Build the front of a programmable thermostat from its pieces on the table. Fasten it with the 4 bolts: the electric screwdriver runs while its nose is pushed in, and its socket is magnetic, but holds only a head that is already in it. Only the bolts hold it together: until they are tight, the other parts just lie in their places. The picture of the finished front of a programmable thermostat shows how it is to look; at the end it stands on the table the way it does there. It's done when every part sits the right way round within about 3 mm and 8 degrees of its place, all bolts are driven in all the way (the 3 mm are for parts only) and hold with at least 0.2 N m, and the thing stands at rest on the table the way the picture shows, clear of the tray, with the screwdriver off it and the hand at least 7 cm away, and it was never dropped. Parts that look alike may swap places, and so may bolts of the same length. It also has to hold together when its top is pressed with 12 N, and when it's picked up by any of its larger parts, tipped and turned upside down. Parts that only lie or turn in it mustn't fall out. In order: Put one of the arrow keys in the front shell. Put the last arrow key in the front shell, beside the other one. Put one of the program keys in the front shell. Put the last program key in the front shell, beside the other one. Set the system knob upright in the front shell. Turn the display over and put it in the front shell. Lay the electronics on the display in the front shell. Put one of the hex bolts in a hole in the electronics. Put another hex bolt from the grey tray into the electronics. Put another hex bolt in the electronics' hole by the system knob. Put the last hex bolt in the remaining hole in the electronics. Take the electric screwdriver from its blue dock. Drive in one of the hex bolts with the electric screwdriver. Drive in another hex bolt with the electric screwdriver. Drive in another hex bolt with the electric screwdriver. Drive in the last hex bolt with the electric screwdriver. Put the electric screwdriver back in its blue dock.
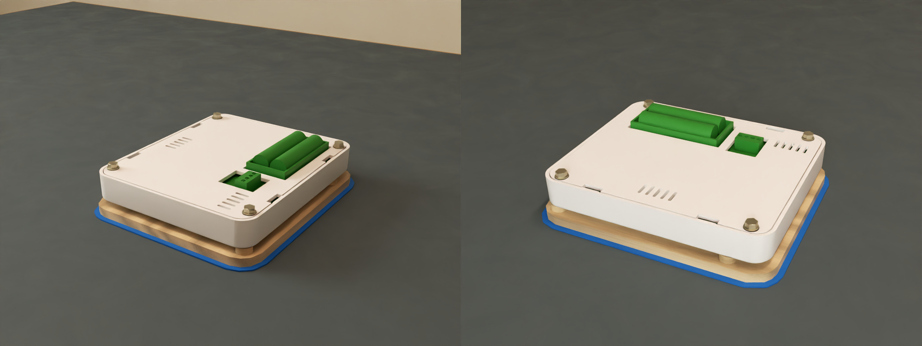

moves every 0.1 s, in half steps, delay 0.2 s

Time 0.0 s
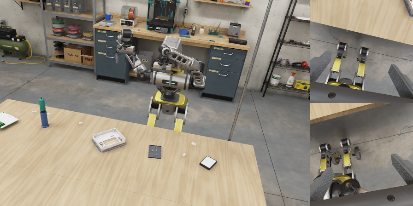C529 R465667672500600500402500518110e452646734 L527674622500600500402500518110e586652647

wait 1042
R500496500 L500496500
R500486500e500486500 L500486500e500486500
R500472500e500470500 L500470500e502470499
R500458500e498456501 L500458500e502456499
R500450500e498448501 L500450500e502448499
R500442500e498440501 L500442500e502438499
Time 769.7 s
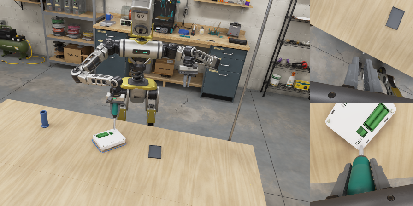C529 R459720593498600499400498502034e396674625 L567670608502598479400500491012e615647663

hold
hold
hold
R501508502
hold
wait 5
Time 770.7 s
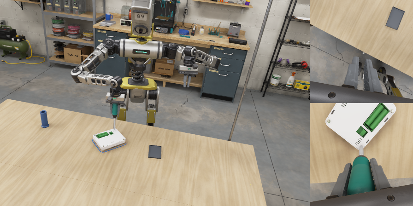C529 R459720593499600499400499502034e396674626 L567670608502598479400500491012e615647663

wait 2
R503504501
R503500501
R503496501
R503492501
R503488501
R503484501
R503484501
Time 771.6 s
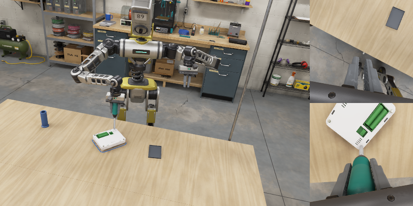C529 R459719593498600499400498502034e396674625 L567670608502598479400500491012e615647663

R500490500
hold
hold
hold
hold
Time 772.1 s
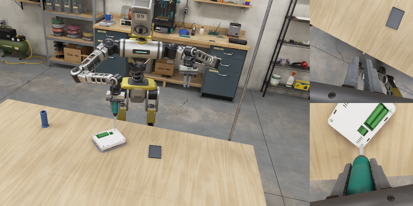C529 R459716593500600500400500502034e396673625 L567670608502598479400500491012e615647663

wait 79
R498496501
R496490500500502500500
R485482500500506500500
R467474503500512500500
R443472504500518500500
R420472504500528500500
R405474506500534500500
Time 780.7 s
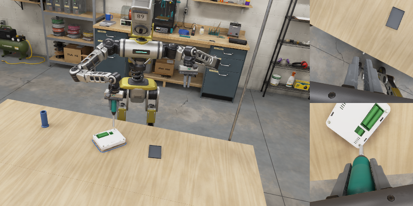C529 R454712593500600500400500508034e390670628 L567670608502598479400500491012e615647663

R395478508500536500500
R391480508500538500500e431456565
R389480504500538500500
R389478502501538502500
R389478504503538501500
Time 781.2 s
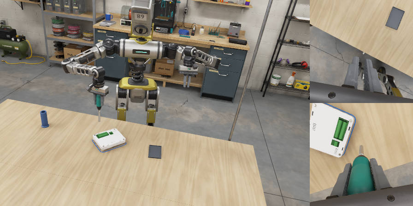C529 R425706595500600499409500542034e372661644 L567670608502598479400500491012e615647663

R390480506500538500500
R389480504500538500500
R389480504501538502500
R390478506501538502500
R392476505500538500500
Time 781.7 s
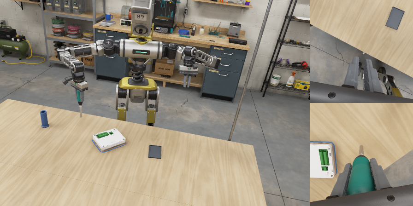C529 R395701596500600500430500571034e363649660 L567670608502598479400500491012e615647663

R393478507498538501500
R393480507499538503500
R393480507501538502500
R395482506500538500500
R400484504500536500500
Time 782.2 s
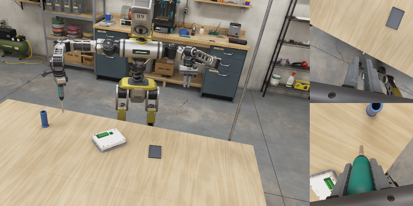C529 R369696597500600500455500589034e361641669 L567670608502598479400500491012e615647663

R411488504501532502500
R432498504501524502500
R454506504499516503500
R477508501
R491506499500502500500
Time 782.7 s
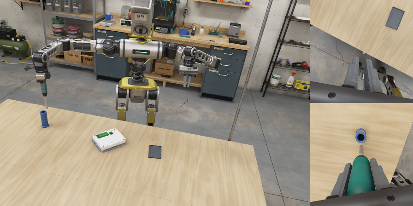C529 R346695598500600500483500599034e361641669 L567670608502598479400500491012e614647663

hold
hold
hold
hold
hold
hold
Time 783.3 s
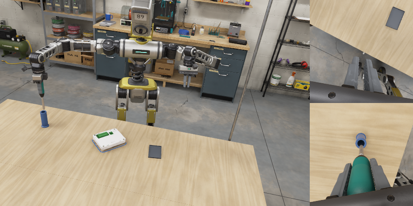C529 R345696598500600500484500599034e361641669 L567670608502598479400500491012e614647663

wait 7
R496502502
R494508500
R493516499
R493522499
R494530500
R496540500
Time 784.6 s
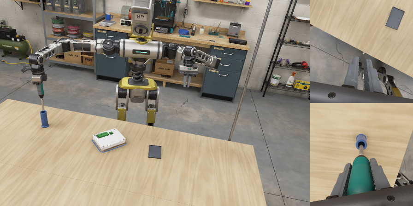C529 R343699598500600500484500599034e361642668 L567670608502598479400500491012e614647663

R500550500
R501558502
R501562502
R500564500
R500556500
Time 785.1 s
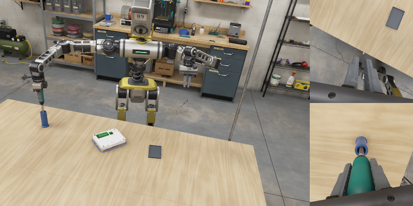C529 R343713598500600500484500599034e361645667 L567670608502598479400500491012e614647663

R500544500
R500530500
R499518498
R500510500
R500504500
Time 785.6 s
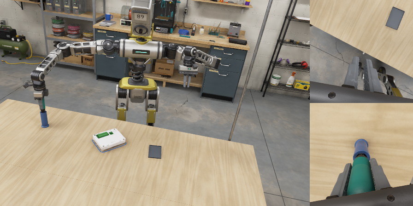C529 R343725598500600500484500599034e362649664 L567670608502598479400500491012e614647663

hold
R500498500
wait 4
R500500500
hold
R500502500500500500514
R500502500500500500503
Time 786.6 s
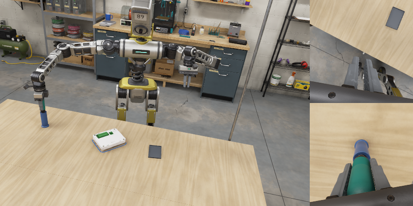C529 R342725598500600500484500599034e362649664 L567670608502598479400500491012e614647663

R500502500500500500516
hold
R500502500
hold
hold
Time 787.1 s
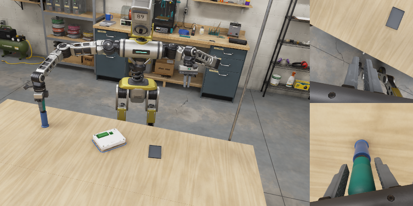C529 R342726598500600500484500599050e362649664 L567670608502598479400500491012e614647663

R500494500
R500486500
R500470500500500500505
R500454500
R500436500
R501424502
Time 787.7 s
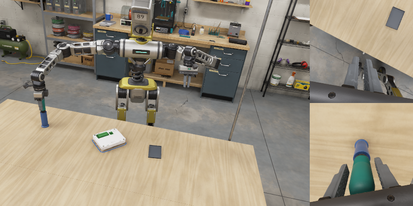C529 R342722598500600500484500599055e362647665 L567670608502598479400500491012e614647663

R501426502
R500436500
R502452499500500500503
R500468500
R500484500500500500496
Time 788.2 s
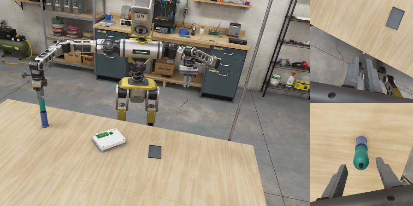C529 R343704598500600500484500599055e361642668 L567670608502598479400500491012e614647663

hold
hold
hold
hold
hold
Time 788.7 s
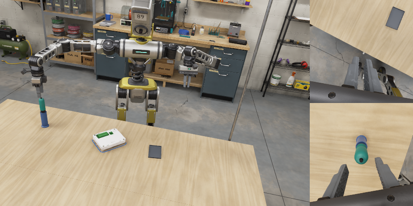C529 R343701598500600500484500599052e361642668 L567670608502598479400500491012e614647663

hold
hold
hold
hold
hold
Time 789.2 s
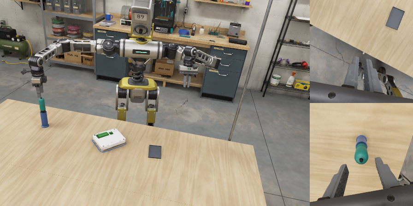C529 R343701598500600500484500599052e361642668 L567670608502598479400500491012e614647663

done
